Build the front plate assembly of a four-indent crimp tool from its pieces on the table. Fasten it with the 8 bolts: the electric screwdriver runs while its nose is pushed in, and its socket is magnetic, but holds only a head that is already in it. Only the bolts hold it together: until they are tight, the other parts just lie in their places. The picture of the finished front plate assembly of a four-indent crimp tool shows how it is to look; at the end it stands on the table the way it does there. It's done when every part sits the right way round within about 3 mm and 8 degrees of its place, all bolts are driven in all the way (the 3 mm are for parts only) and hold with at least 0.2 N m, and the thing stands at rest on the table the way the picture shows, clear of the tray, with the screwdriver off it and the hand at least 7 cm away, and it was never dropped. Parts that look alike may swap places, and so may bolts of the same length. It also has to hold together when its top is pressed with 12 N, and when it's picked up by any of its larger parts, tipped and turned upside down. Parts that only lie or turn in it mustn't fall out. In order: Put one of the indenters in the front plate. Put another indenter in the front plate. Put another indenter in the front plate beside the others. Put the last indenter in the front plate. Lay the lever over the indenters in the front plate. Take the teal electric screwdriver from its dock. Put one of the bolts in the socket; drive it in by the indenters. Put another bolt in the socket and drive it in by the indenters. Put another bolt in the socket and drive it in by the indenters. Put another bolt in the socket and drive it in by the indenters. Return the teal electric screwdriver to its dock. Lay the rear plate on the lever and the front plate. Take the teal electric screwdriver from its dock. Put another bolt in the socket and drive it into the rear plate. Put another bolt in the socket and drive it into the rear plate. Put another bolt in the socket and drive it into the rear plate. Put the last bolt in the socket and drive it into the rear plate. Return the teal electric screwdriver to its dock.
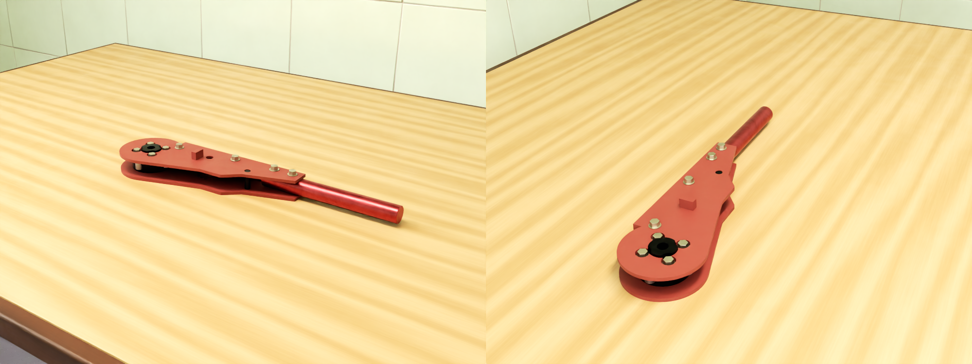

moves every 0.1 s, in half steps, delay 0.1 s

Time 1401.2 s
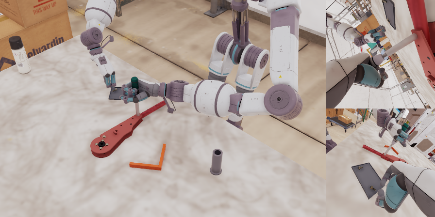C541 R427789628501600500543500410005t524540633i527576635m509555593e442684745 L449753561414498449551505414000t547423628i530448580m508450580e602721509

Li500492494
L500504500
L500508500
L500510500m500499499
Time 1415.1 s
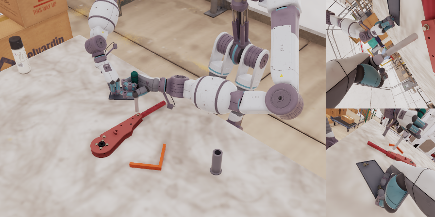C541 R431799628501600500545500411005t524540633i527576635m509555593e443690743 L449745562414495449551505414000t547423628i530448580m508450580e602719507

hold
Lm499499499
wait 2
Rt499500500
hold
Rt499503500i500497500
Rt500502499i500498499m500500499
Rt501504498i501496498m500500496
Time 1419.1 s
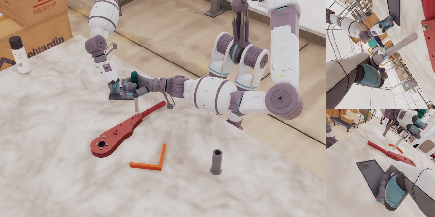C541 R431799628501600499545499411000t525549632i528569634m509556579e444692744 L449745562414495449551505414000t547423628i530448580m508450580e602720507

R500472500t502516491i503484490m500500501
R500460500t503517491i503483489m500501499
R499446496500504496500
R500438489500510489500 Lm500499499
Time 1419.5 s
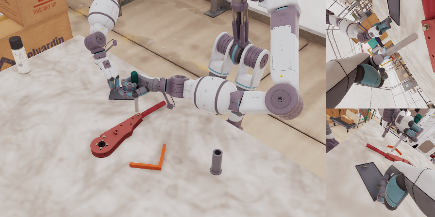C541 R431791628501600499545499411000t524550632i528568635m509556579e444688746 L449745562414495449551505414000t547423628i530448580m507450580e602720507

R497446482500518483500m500500499
R498464477500524477500
R497480475500528472500
R497484475499530470500
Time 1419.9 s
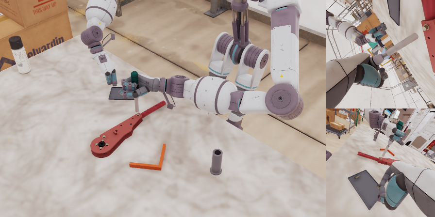C541 R431783624516599498530494405000t524551632i528568635m509556579e443686746 L449745562414495449551505414000t547423628i530448580m507450580e602720507

R497484475499530470500
R500484477500530472500
R502484476500530472500
R500484478498530473500 Lm501500499
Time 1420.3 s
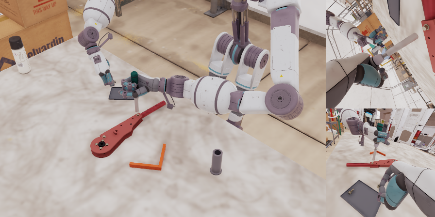C541 R432779618535594494507491401000t524551632i528568635m509556579e443688745 L449745562414495449551505414000t547423628i530448580m507450580e602720507

R500484477498530473500
R500484477500530472500
R500484477500530472500
R499486479499530475500
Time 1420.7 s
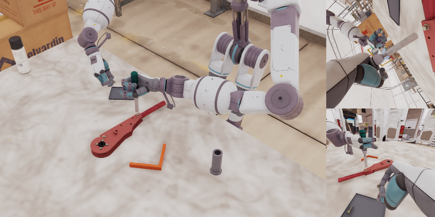C541 R433775613550585485484492402000t524551632i528568635m509556579e443689744 L449745562414495449551505414000t547423628i530448580m508450580e602720507

R500486478498530473500
R500486478498530473500
R500484477496530474500 Lm499499499
R500484478495532474500
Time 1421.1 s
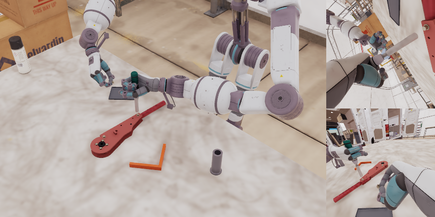C541 R433772608561574472462496407000t524551632i528568635m509556579e444690745 L449745562414495449551505414000t547423628i530448580m508450580e602720507

R503484480491532476500
R505484479487532477500
R507484478483530479500t504516491
R505486479481530479500
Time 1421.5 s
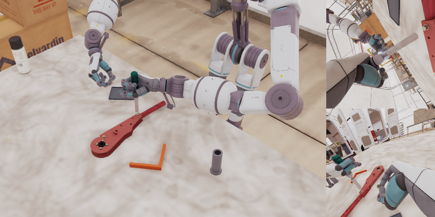C541 R434768603564562455445497417000t524551632i528568635m509556579e445691747 L449745562414495449551505414000t547423628i530448580m507450580e602720507

R506486481480530482500
R506488481478532483500 L500498500
R507488480477532485500 L500488500
R509490479475530486500 L500476500
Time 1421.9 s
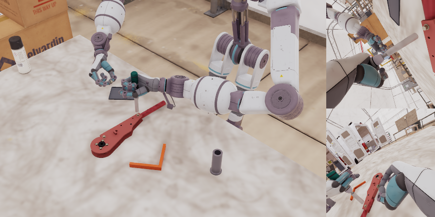C541 R434764597558544432426495433000t524551632i528568635m509556579e455701752 L449745562414495449551505414000t547423628i530448580m507450580e602719507

R509486477473530487500 L496454501m501500499
R509488477475530486500 L491438505502502499500e484464480
R509486477475532486500 L475422512502506499500
R509488477473532487500 L455418517501512497500
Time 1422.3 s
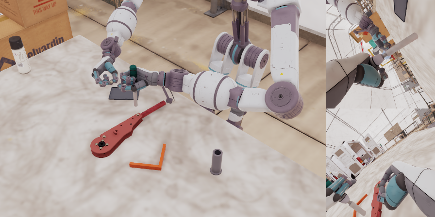C541 R435761593548529417415493448000t524550632i528568635m509556579e468716753 L448735562414495450550505414000t547423628i530448580m508450580e601716505

R511492479475530486500 L441420525501516497500e436444477
R508488476475530486500 L435416527501516497500
R507484474475532486500 L435416527503516497500e426432481
R510490475475532486500 L435418527503518497500m499500499
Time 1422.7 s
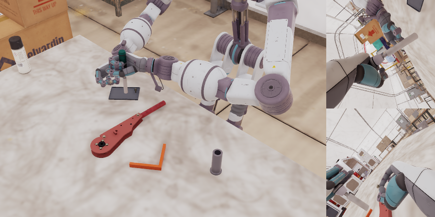C541 R436757587528507404404496472000t524550632i528568635m509556579e498742746 L434716568409496460540505408000t547423628i530448580m508450580e585702499

R510488475473530487500 L439420525503518497500e432432490
R512486474473530487500 L438422523501516497500
R510488475479528489500 L450450519501512497500m500499499
R507490480484522491500i503482488 L464490513501510497500
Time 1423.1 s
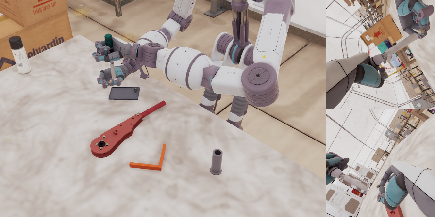C541 R437754582508489401400502492000t524550632i528568635m509556579e526759728 L421702573405497470530505405000t547423628i530448580m507450580e572691498

R504494488489512493500 L482518509e491518510
R502496495 L494526500
L500518500e504516505
R500498500500502500500 L500510500
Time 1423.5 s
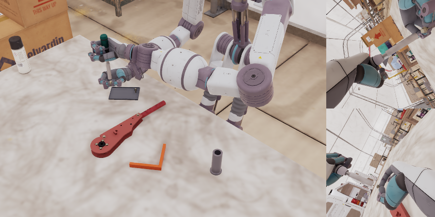C541 R437753581502484401400505497000t524550632i529568635m509556579e534762722 L419706574404498472528505404000t547423628i530448580m507450580e572695501

hold
hold
hold
hold
